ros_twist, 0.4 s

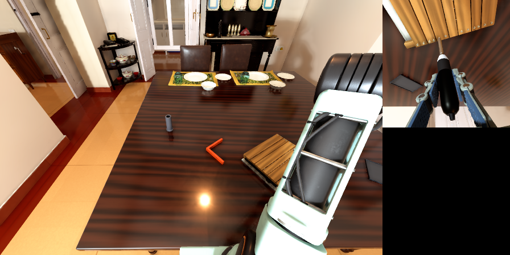R 524 -506 216, 26 -41 -87, 85 53 0, 29. Base. Camera 4 135 688, 76 -1 -66, -1 -100 0

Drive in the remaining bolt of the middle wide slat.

twist: {linear: {x: 0.001, y: 0.000, z: -0.021}, angular: {x: 0.00, y: 0.00, z: 0.00}}
gripper: {position: 0.000}
cmd_vel: {linear: {x: 0.000, y: 0.000}, angular: {z: 0.000}}
